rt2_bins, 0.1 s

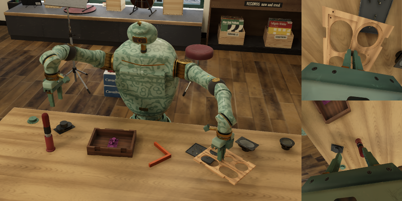R 658 -310 278, 0 0 -100, 100 -5 0, 64. L 657 495 84, 0 1 -100, -84 55 1, 7. Base. Camera 1917 443 1089, -84 -19 -50, -23 97 1

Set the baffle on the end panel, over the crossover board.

0 128 128 128 128 128 128 106 128 128 128 128 128 128 255 131 113 131
